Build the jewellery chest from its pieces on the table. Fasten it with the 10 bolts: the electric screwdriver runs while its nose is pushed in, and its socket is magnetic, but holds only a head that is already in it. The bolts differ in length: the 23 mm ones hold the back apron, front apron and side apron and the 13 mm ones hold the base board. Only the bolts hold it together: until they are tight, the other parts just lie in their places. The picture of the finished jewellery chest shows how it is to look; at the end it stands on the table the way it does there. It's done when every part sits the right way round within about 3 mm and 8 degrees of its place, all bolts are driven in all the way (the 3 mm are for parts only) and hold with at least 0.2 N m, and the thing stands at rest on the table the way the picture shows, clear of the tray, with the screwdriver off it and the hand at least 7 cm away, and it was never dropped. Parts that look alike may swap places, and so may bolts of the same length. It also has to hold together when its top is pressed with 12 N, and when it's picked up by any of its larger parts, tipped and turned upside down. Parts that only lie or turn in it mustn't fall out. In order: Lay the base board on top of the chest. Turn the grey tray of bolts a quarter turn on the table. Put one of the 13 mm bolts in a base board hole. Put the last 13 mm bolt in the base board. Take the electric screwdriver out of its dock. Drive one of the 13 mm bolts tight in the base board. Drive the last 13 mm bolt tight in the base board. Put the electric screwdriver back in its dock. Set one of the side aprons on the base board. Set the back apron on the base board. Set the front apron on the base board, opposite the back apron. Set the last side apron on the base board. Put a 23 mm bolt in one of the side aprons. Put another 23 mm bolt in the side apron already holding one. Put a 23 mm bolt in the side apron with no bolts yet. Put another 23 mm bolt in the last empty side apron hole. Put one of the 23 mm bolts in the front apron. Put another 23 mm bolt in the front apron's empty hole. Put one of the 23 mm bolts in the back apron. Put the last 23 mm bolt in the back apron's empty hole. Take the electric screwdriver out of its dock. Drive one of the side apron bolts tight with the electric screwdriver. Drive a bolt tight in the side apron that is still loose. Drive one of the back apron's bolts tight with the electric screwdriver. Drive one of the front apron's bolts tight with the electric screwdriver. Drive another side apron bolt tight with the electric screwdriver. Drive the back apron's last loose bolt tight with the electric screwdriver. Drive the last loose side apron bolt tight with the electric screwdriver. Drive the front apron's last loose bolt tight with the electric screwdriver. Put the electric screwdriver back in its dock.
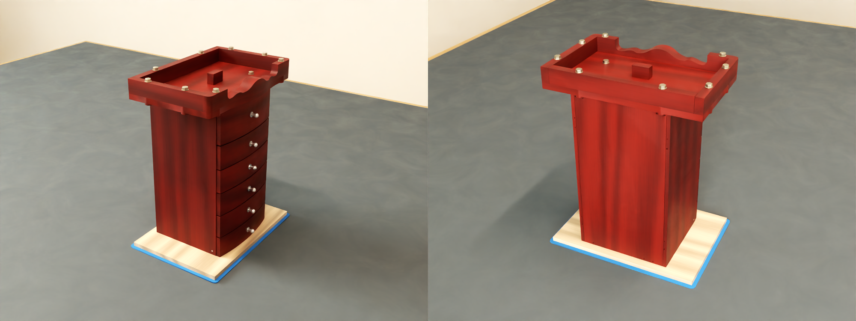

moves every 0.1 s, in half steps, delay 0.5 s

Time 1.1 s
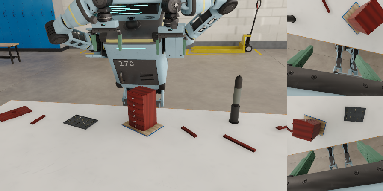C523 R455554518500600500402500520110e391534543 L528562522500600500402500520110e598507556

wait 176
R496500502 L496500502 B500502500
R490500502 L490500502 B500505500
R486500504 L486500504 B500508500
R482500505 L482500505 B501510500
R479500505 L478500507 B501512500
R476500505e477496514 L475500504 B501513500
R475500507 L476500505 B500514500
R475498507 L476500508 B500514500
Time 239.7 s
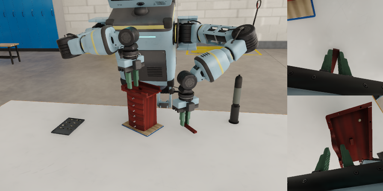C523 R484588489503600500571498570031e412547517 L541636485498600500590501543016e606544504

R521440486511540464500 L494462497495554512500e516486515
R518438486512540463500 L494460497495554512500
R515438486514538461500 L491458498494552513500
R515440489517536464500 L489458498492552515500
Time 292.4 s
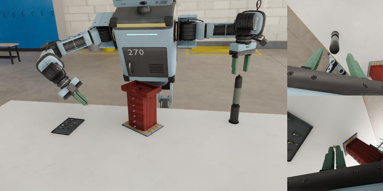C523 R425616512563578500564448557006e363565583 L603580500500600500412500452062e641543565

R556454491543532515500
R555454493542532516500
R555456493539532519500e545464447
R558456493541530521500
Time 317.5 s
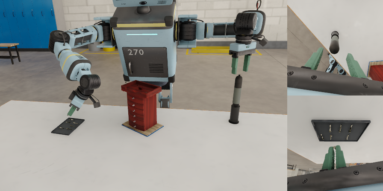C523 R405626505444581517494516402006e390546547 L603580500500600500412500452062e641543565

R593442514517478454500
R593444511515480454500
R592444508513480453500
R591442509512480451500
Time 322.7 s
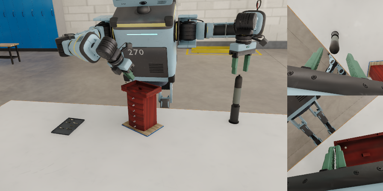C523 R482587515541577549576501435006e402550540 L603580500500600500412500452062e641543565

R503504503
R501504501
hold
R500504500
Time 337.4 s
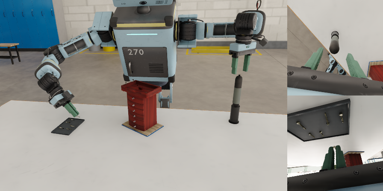C523 R413629506561574472529511595006e362573595 L603580500500600500412500452062e641543565

R574432478481476536500
R575438476482476538500
R577444478484476539500
R577446478485476538500
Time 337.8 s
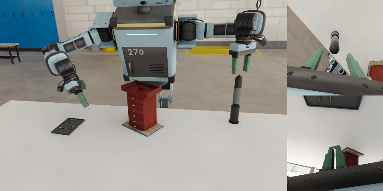C523 R428615501545583465508535593006e363569586 L603580500500600500412500452062e641543565

R575446479486476539500
R578448482488476540500
R583452483491476540500
R583458483491476540500
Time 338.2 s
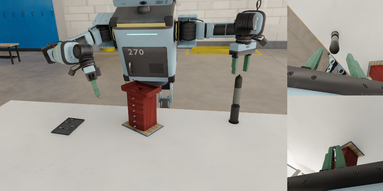C523 R444600497527587459480547586006e372565568 L603580500500600500412500452062e641543565

R584462481491476540500
R588466480494476540500
R591470480495478541500
R592484478497478543500
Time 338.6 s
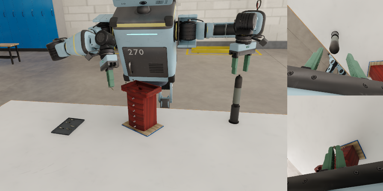C523 R461588492509588453450545574006e388556549 L603580500500600500412500452062e641543565

R591498477498478541500
R574514481499482534500
R553526486500488524500
R528534493499492513500
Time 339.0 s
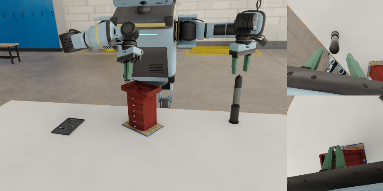C523 R480579488491585448426529561006e412544536 L603580500500600500412500452062e641543565

R507534498
R497520500
hold
R501500501
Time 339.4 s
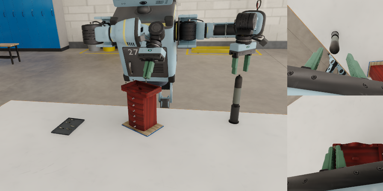C523 R499578483474578444412505548006e439536532 L603580500500600500412500452062e641543565

hold
hold
hold
hold
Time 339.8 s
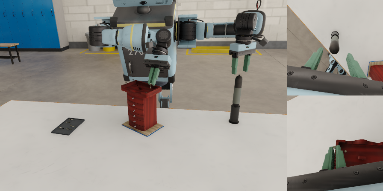C523 R503585482471577443411500545006e444539532 L603580500500600500412500452062e641543565

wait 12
R499504499
R497510497
R497512497
R499510499
R500508500
R500506500
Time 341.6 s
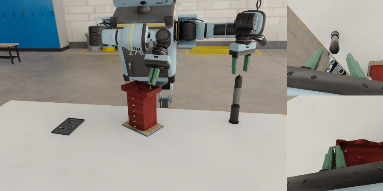C523 R503585482471577443411500545006e444539532 L603580500500600500412500452062e641543565

R501506499
hold
R501504501
R502504504
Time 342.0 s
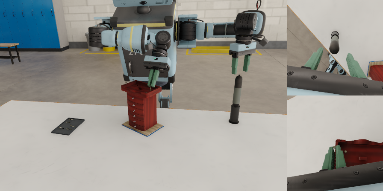C523 R502587482471577443411500545006e444540532 L603580500500600500412500452062e641543565

hold
hold
R501502501
hold
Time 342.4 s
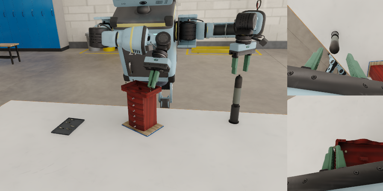C523 R503587482471577442411500545006e444540532 L603580500500600500412500452062e641543565

R500502503
R502502504
R501502501
hold
R501504501
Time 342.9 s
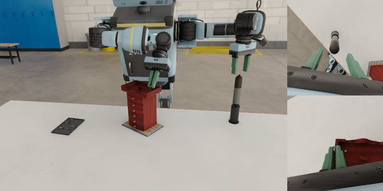C523 R503587482471576442411500545006e444540532 L603580500500600500412500452062e641543565

hold
hold
hold
hold
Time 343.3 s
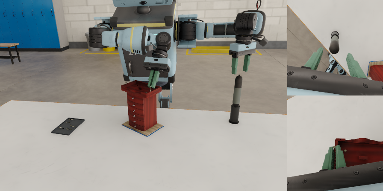C523 R503588482471577443411500545006e444540532 L603580500500600500412500452062e641543565

hold
hold
hold
hold
hold
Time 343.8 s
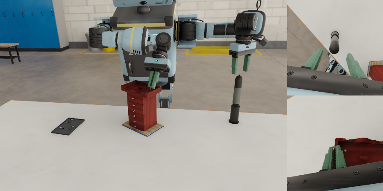C523 R503588482471577443411500545006e444541532 L603580500500600500412500452062e641543565

hold
hold
hold
R500502500
R501504499500500500514
R501506499500500500509
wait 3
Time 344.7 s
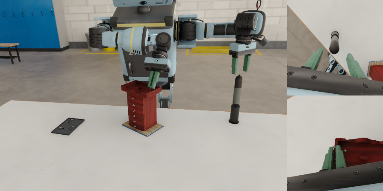C523 R503588482471577443411500545006e444541532 L603580500500600500412500452062e641543565

R500490503
R502476504
R502466507
R502464507
